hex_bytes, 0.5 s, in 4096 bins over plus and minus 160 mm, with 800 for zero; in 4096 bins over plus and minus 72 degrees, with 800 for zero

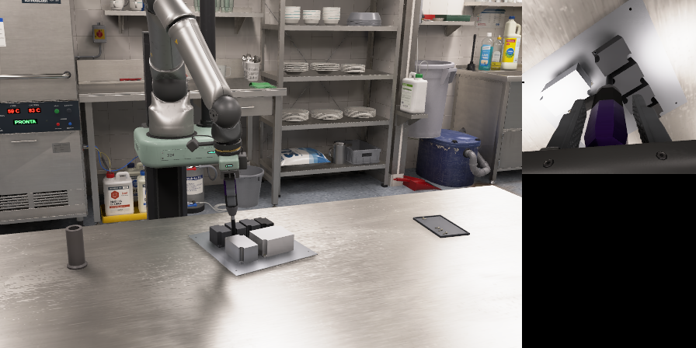R -69 449 1296, 6 99 10, -8 -10 99, 50. Base. Camera 595, 0 29 96, 100 -2 0

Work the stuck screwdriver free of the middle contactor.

80C8008127FF7EE80C8C6800800800
